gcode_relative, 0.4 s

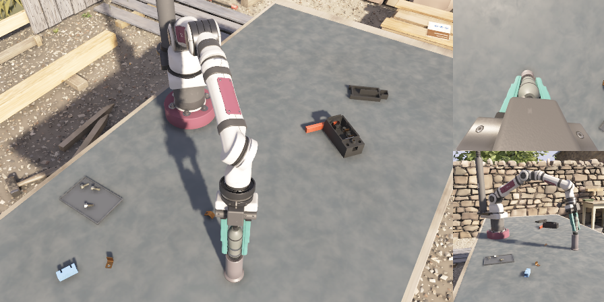R 29 -596 127, -7 -25 -96, -97 25 0, 30. Camera -66 -1007 880, 13 67 -73, 98 -18 0

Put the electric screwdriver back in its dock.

G91 G1 X0.7 Y-0.5 Z-1.5 A0.2 B0.2 C0.1 S58.4
